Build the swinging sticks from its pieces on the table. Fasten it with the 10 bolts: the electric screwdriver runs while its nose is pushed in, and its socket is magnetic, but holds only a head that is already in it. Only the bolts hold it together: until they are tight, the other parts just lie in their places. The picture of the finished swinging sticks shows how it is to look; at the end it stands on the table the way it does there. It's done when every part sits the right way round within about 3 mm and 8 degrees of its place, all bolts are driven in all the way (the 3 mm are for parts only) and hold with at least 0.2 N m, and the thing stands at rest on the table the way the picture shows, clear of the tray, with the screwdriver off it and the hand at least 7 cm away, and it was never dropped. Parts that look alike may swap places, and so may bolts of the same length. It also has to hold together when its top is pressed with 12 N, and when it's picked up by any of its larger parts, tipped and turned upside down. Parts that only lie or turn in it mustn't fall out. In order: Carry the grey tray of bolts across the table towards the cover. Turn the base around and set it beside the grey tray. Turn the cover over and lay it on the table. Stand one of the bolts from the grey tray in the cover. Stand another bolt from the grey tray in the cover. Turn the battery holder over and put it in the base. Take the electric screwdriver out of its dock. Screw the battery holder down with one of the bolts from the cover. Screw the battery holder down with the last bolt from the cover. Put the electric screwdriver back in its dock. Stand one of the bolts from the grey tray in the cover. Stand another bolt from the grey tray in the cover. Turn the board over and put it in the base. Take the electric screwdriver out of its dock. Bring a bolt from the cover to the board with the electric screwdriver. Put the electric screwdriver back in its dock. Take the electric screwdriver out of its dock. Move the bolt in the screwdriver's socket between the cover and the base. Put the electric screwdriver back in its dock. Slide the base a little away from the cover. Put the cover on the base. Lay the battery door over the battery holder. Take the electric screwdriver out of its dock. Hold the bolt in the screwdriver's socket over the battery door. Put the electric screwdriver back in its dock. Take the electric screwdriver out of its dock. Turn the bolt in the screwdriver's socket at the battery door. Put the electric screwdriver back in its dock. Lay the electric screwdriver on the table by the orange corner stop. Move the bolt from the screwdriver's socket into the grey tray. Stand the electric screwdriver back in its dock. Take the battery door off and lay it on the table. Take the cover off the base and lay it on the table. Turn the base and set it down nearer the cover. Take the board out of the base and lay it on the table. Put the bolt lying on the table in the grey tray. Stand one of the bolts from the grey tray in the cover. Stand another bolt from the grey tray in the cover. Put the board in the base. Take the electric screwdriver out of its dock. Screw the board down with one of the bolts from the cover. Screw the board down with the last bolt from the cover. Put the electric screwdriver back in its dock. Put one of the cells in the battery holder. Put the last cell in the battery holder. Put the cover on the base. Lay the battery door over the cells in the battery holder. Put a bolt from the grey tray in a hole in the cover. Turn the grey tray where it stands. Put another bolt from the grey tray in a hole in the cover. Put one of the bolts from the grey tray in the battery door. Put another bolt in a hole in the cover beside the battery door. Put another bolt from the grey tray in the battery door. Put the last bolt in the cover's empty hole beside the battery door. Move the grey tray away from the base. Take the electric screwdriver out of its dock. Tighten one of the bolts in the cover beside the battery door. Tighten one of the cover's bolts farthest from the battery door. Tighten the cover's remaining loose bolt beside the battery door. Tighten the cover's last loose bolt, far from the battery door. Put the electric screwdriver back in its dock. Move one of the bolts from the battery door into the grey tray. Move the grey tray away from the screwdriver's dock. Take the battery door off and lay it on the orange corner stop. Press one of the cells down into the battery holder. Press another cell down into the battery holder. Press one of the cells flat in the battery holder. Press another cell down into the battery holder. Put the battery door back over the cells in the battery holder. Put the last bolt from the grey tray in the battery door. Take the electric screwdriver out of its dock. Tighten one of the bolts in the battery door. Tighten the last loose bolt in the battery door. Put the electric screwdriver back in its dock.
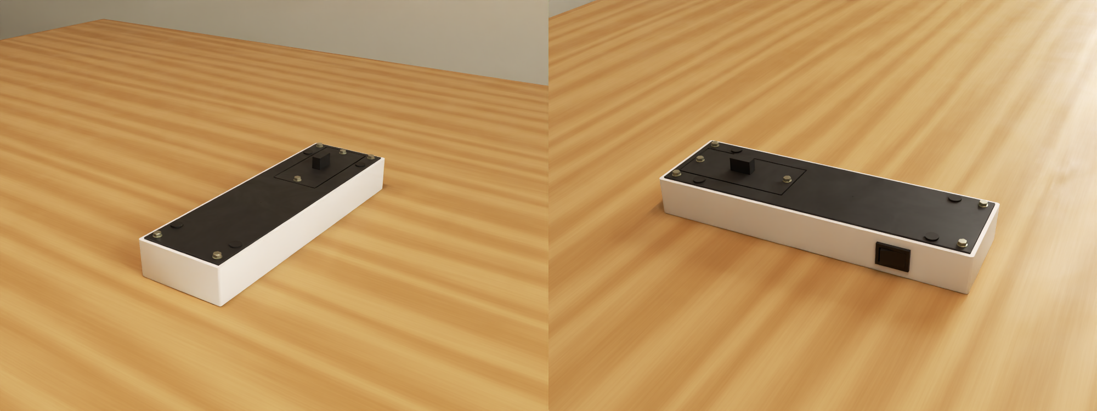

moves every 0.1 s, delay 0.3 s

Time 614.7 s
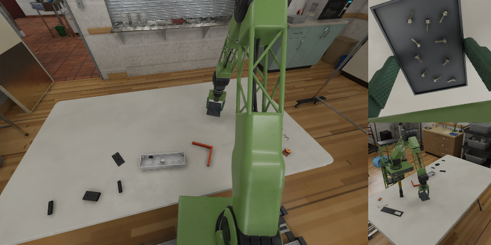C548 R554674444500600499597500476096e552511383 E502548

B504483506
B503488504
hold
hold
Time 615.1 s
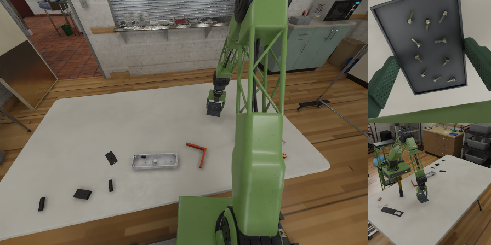C548 R554674444500600499597500476096e553511383 E502548

hold
hold
hold
hold
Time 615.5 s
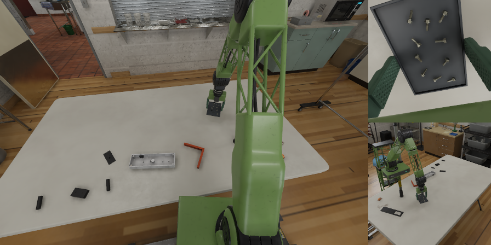C548 R554674444500600499597500476096e553511383 E502548

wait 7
R500501500
R500507500e500509500
R500510500e500514498
R500506499
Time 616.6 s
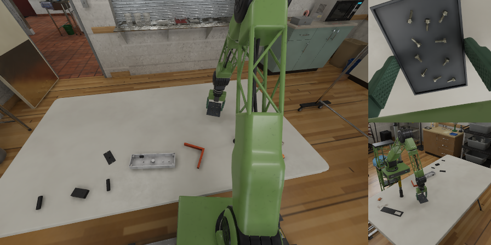C548 R554674444500600499597500476096e553511383 E502548

hold
hold
R500498500
hold
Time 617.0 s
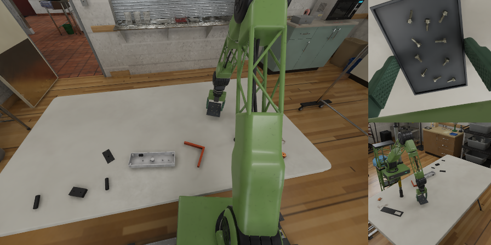C548 R554674444500600499597500476096e553511383 E502548

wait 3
R501500501
R504505502500499500500
R505510503
R503513502
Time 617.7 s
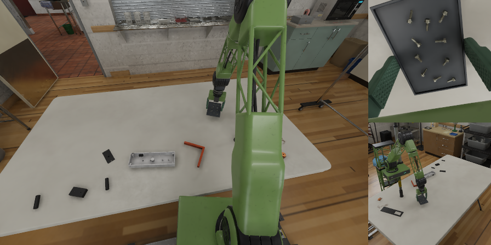C548 R554675444500600499597500476096e553512383 E502548

R501514500
R500512500
R500507499
R500503499
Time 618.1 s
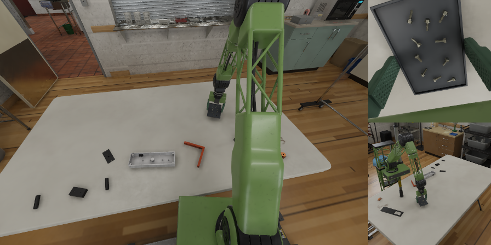C548 R556680445500600499597500477096e554515387 E502548

hold
hold
hold
hold
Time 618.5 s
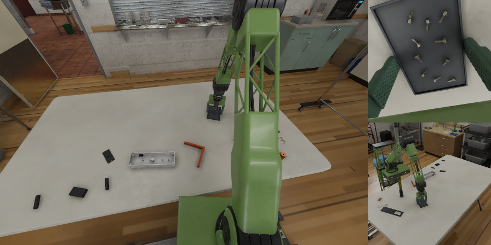C548 R556685445500600499597500477096e554518390 E502548

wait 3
R500498499
R500501499
R500502499
R500503499
R500497500
hold
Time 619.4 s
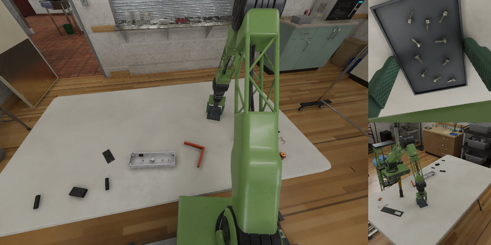C548 R556685445500600499597500477096e554519390 E502548

hold
hold
hold
hold
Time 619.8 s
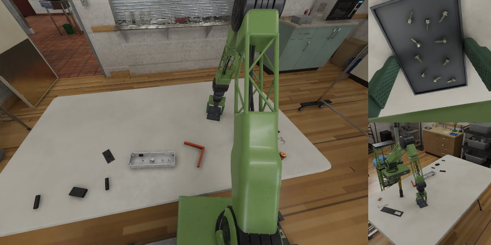C548 R556686445500600499597500477096e554519391 E502548

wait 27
R500500500500500500514
R500500500500500501505
hold
R500491499
R499479499
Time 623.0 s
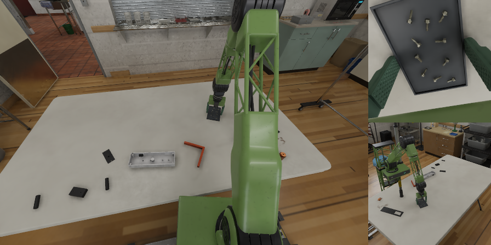C548 R556686445500600499597500477102e554519391 E502548

R494471495500496500500
R486471490500490500500
R474477481500482500500
R463486474500476500500
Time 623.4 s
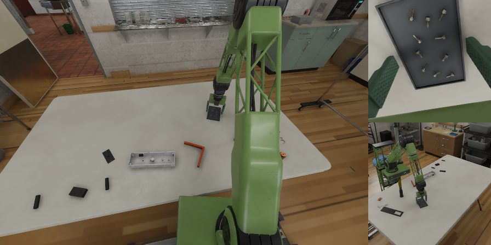C548 R556681445499600499597501477101e554516388 E502548

R457491470500473500500
R456489469500471500500
R457489469500471500500
R458490470500472500500
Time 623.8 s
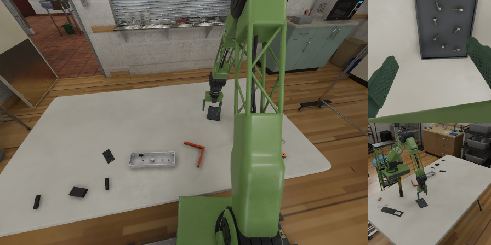C548 R545671436500600499600500503101e547507379 E502548

R460492471499473500500
R463493473499475500500
R471495479500481501500
R481496486500487501500
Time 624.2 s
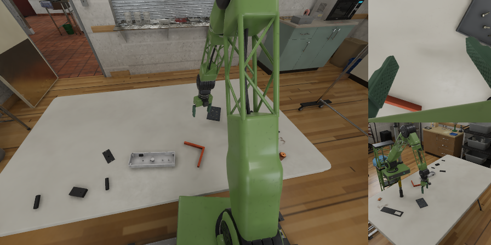C548 R526667423501600500589499546101e533500370 E502548

R490498493499492500500
R495500497
R498500499500499500500
R500500500
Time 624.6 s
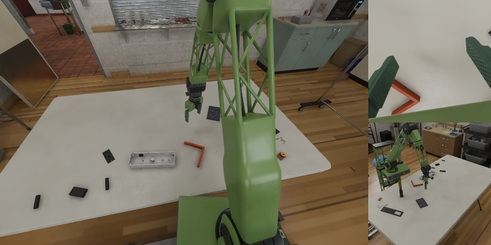C548 R513664413501600500571499570101e525496363 E502548

hold
hold
hold
hold
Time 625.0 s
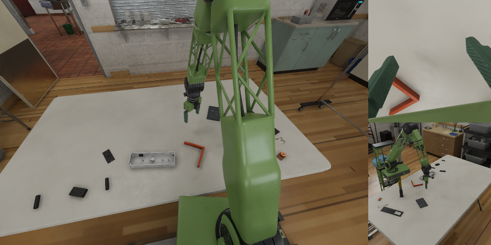C548 R512664412501600500568499573101e524496363 E502548

hold
B500498504
B501494512
B503488523
B504483534
R500500500 B504478545
B503473553
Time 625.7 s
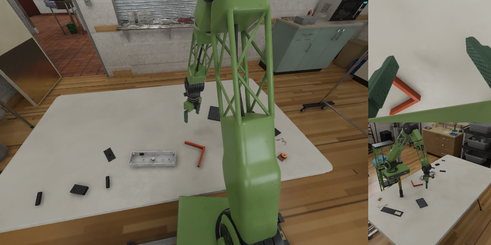C548 R512664412501600500568499573101e524496363 E502548

B503468561
B503464567
B501461571
B498460574
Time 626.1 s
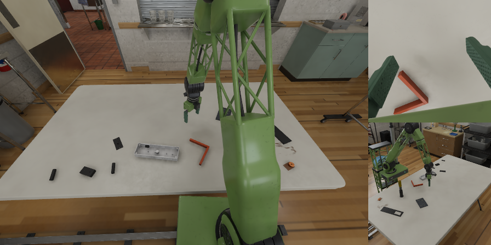C548 R512664412501600500568499573101e525496364 E502548

B496459576
B494459577
B491461575
B490464571
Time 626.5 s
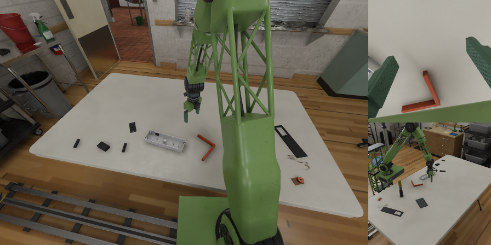C548 R512664412501600500569499573101e525496364 E502548

B489467565
B488471559
B489476551
B490481542
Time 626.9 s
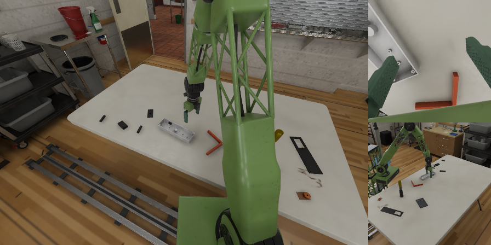C548 R512664412501600500569499573101e525496364 E502548

B492486533
B494491523
B497496511
hold
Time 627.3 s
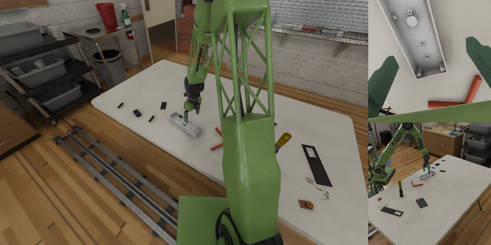C548 R512664412501600500569499573101e525496364 E502548

hold
hold
hold
hold
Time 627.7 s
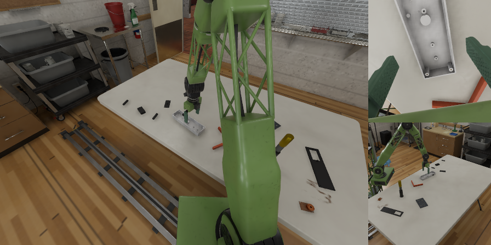C548 R512664412501600500568499573101e524496363 E502548

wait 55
R499501501
R496508503
R493517506
R491525510
R491527512
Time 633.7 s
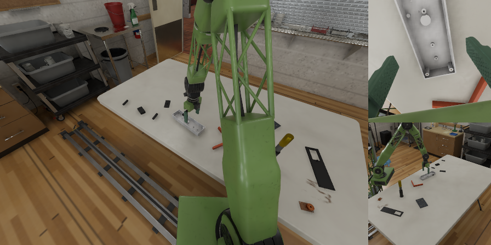C548 R511665412501600500569499573101e524496363 E502548

R493524510
R495519506
R497515504500501500500
R498512503
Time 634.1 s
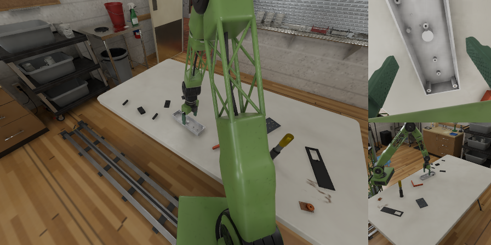C548 R508674416501600500569499573101e520504372 E502548

R499509501500500500500
R499509500
R499508500
R499505500
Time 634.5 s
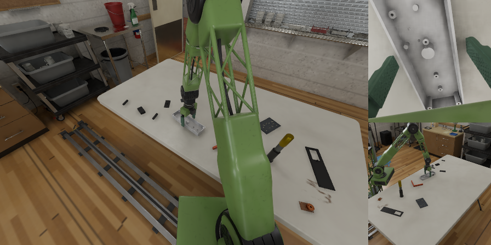C548 R506682418501600499569499572101e517510377 E502548

hold
hold
R500500500500500500468
R500500500
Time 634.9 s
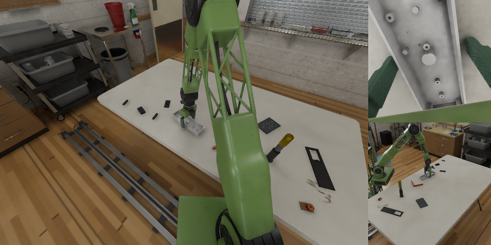C548 R506685419501600499569500572101e516512380 E502548

hold
hold
hold
hold
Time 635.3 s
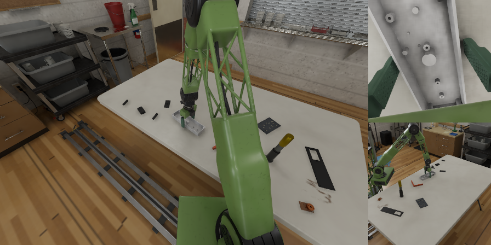C548 R506685418501600499569500572086e516512380 E502548

hold
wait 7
R500498500
R500487500
R501476500500501500500
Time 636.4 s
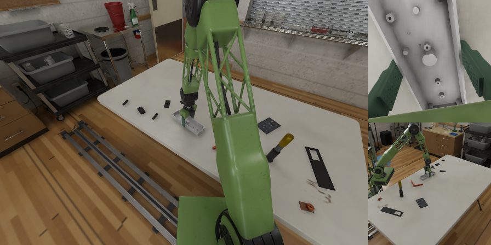C548 R506685418501600499569499572076e516512380 E502548

R504473505500505500500
R507479512500511499500
R512488518500519499500
R515497522500524500500
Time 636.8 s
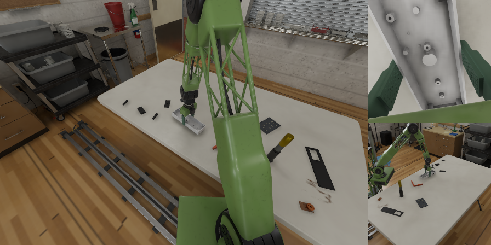C548 R506679419501600499569499572076e518508376 E502548

R515501525500526500500
R513499525500527500500
R514498525501527500500
R515499525501526500500
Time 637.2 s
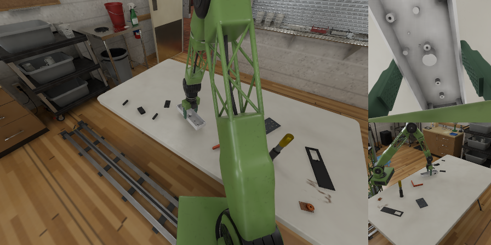C548 R511674426501600499586499551076e522506375 E502548

R515500525501526500500
R514501525500526500500
R515501525500526500500
R515499524501526500500
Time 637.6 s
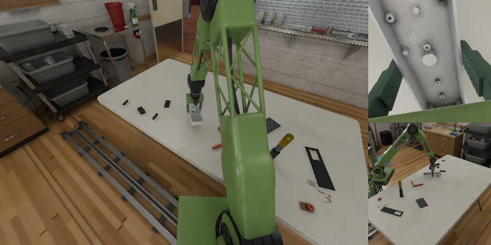C548 R517673437500600498599500511076e527510380 E502548

R515498524501527500500
R517499525500527499500
R517500527500526499500
R516499526501526500500
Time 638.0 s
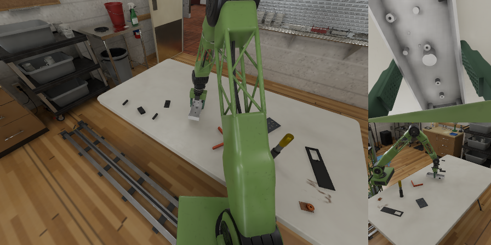C548 R523673449499600498596500471076e532513384 E502548

R516500526501526500500
R516501525501526500500
R517500525500526500500
R518498524500527500500
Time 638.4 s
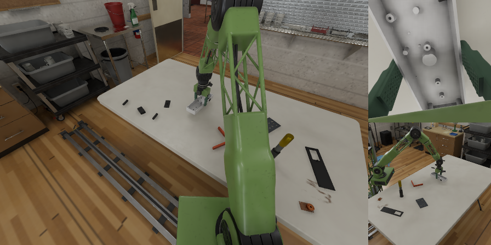C548 R531673460499600499575500434076e537518389 E502548

R516500524501527500500
R514499524501526500500
R515498525500526500500
R515499526500526500500
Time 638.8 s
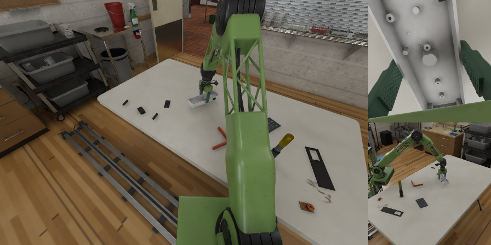C548 R539673472498600499542500409076e542523394 E502548

R514500524501524500500
R513500520501521499500
R510501515500516499500
R506501511500510500500
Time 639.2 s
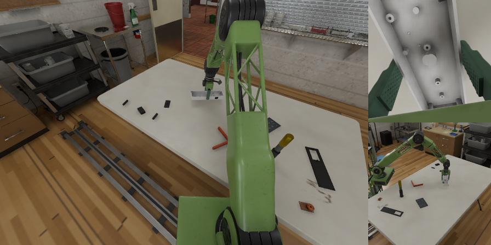C548 R545673483497600499502500400076e547529399 E502548

R502499506501505500500
R500499503501502500500
R500499501500501500500
hold
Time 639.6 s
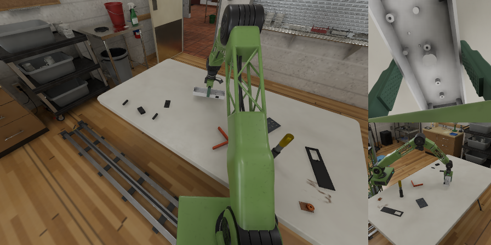C548 R550673490498600500477500403076e549534402 E502548

hold
hold
hold
hold
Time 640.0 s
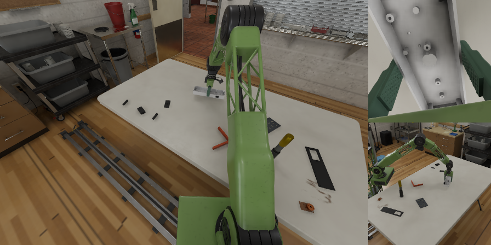C548 R550673491498600501474500403076e549534402 E502548

B501501498
B502504491
R500500500 B505508480
B509513468
B511518458
B514523448
B515527440
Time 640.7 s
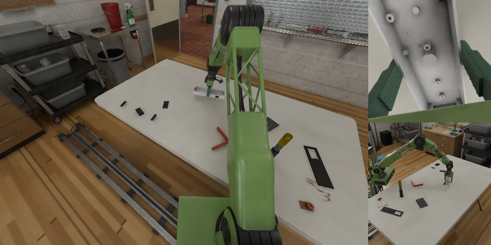C548 R550673491498600501475500403076e550534402 E502548

B515532433
B515535429
B514537426
B512538424
